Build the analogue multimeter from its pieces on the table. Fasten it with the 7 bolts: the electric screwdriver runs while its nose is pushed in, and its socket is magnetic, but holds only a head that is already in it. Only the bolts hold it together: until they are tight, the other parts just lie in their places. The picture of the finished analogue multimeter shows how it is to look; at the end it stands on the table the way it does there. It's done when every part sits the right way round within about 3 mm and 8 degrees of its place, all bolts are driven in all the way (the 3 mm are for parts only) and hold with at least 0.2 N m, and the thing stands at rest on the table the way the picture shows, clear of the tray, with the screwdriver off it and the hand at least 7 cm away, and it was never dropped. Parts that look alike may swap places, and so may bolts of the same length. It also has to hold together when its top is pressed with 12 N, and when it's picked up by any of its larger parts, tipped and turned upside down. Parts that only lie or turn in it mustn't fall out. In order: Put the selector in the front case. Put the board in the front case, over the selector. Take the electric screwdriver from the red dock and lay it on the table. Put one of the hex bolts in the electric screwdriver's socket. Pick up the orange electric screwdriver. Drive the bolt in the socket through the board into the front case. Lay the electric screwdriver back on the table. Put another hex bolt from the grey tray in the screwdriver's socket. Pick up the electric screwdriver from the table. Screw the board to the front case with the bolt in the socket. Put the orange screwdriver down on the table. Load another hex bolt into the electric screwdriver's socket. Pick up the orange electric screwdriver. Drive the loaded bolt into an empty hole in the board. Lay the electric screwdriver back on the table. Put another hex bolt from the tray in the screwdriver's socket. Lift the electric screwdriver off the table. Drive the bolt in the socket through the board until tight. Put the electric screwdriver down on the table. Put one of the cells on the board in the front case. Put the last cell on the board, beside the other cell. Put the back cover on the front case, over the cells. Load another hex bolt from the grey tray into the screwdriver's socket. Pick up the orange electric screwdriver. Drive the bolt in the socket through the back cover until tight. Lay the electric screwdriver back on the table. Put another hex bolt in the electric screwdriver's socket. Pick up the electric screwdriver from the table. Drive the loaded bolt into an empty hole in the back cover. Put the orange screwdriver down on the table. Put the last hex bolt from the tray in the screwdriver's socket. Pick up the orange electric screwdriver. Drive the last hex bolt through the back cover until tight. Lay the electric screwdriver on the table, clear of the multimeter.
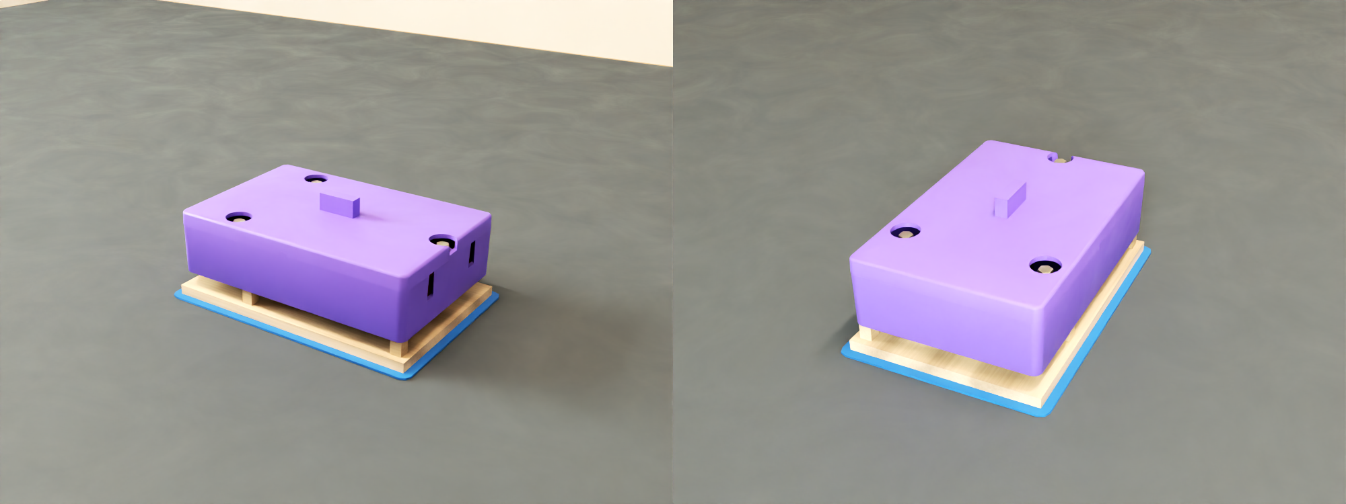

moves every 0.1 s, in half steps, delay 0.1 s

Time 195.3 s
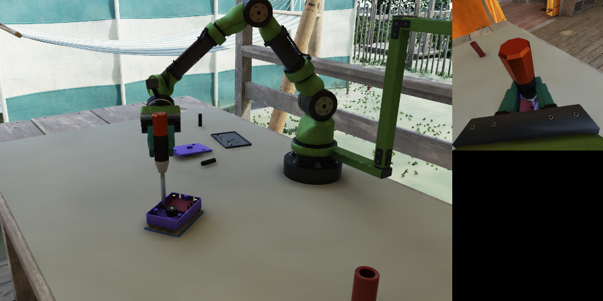C520 R460591505510548413401500489033e516516562

R502508500
R502508500
R502508500
hold
hold
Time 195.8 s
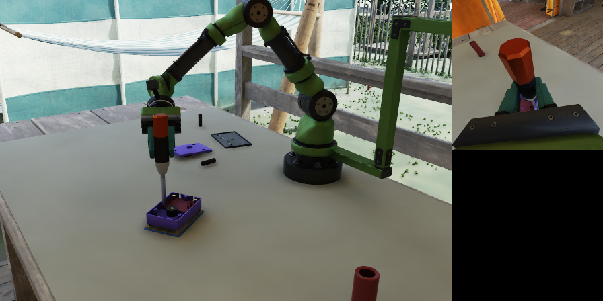C520 R460592505510548413401500489033e516516561

R500508500
hold
hold
hold
hold
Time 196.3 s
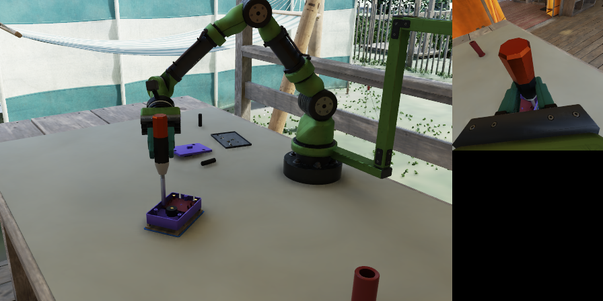C520 R460592505510548413401500489033e516517561

hold
hold
R502508500
hold
hold
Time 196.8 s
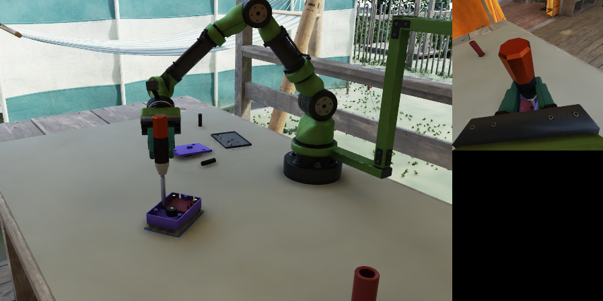C520 R460592505510548413401500489033e516517561

hold
hold
R500506502
hold
hold
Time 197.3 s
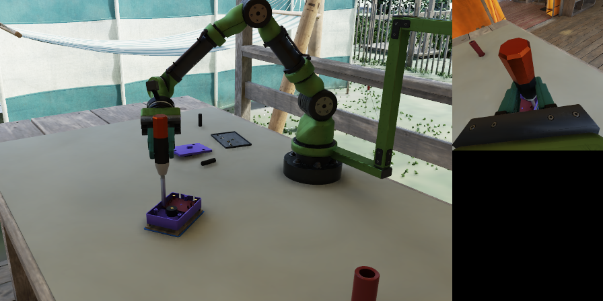C520 R460592505510548413401500489033e516517561

hold
hold
hold
hold
hold
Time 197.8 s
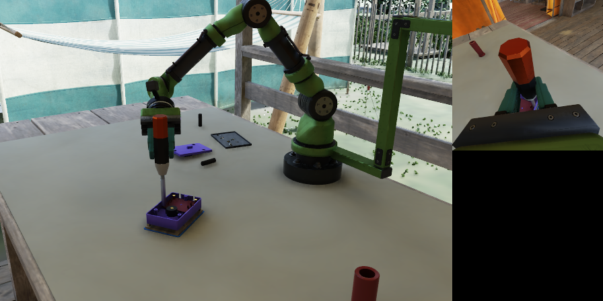C520 R460592505510548413401500489033e516517561

hold
hold
R502506500
hold
hold
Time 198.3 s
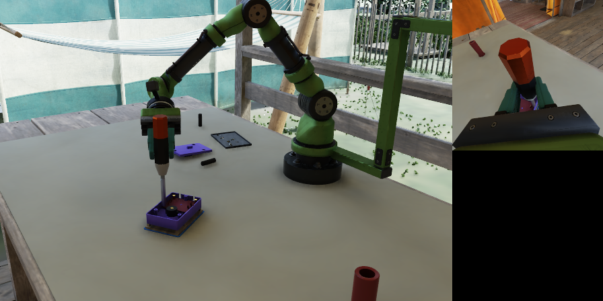C520 R460593505510548413401500489033e516517561

hold
hold
hold
R502506500
hold
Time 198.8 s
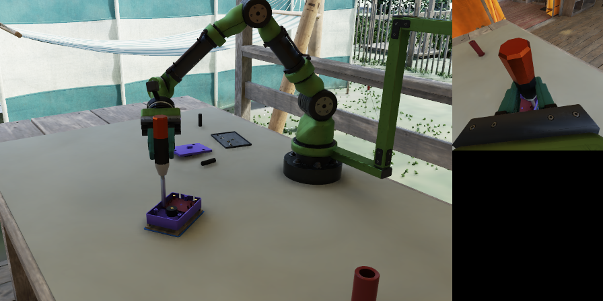C520 R460593505510549413401500489033e516517561

hold
R500506500
R502506500
hold
hold
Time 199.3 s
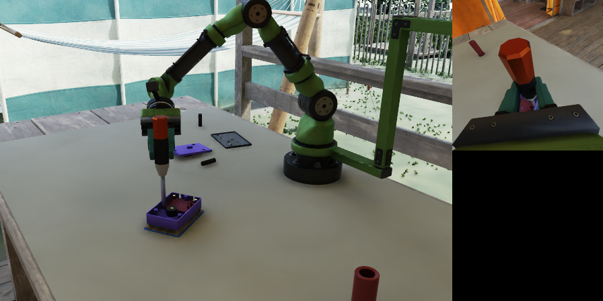C520 R460593505510549413401500489033e516517561

R502506500
hold
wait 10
R502506498502498500500
R501502496502494500500
R501500496502492500500
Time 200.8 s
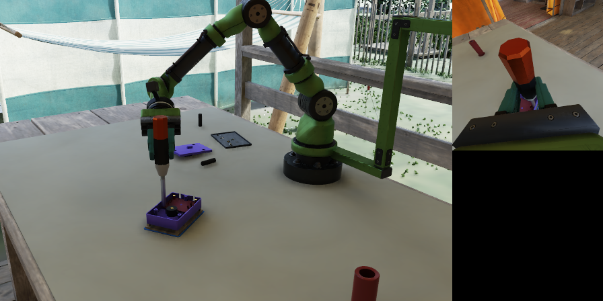C520 R460593505511549413401500488033e516517561

R502498498500492500500
R502496500
R502496498
R502496498
R502494498
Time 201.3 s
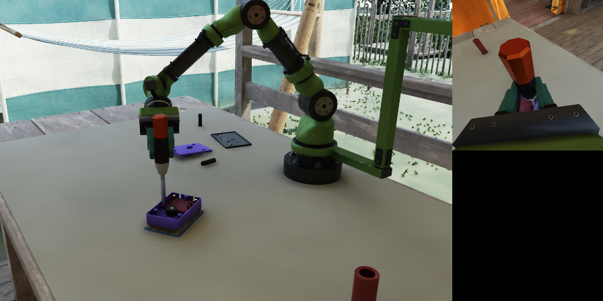C520 R461592505514550414401500484033e515517561

R500492498
R500488498
R500486500
R500488500
R500486502
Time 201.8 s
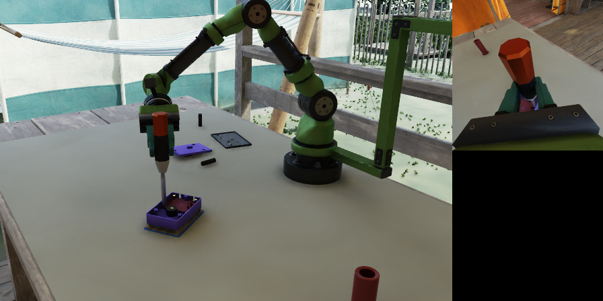C520 R461590505514549414401500484033e516517561

R500484502
R498484500
R496484499
R493486497
R487490499
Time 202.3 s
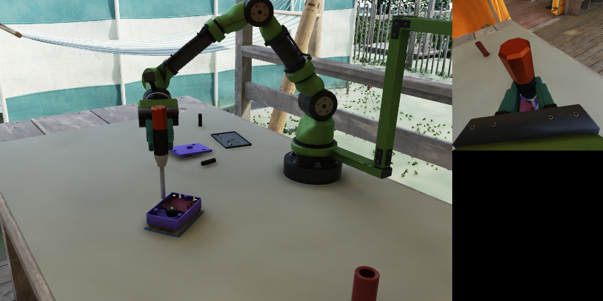C520 R460587505514549414401500484033e517516561

R485494499
hold
hold
hold
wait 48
R498496502504500499500
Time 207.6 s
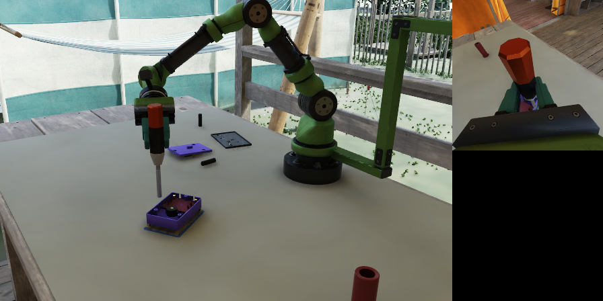C520 R458586504514549414401500484033e516517561

R493490506516502497500
R488488511529504494500
R483496516541506491500
R478510521549510490500
R475524528557516490500
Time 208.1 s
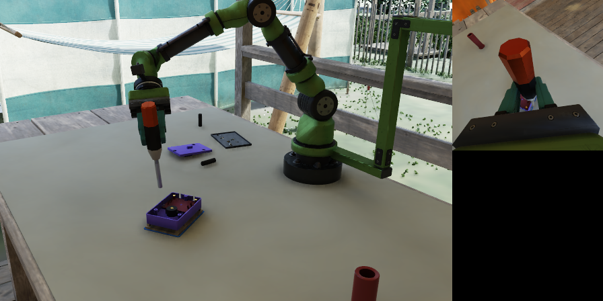C520 R455585508515572432401511490033e518516557

R474536532560518492500
R473546536560520494500
R471558539562524493500
R473564536560526494500
R477570536560526495500
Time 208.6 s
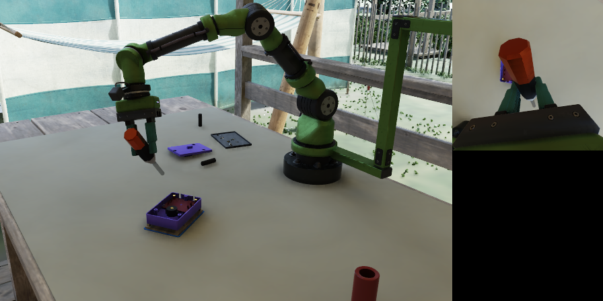C520 R448598516513596474403517515033e516521546

R484574538560526495500
R487574537558524494500
R487572537556520494500
R490568531552516493500
R494560522543510493500
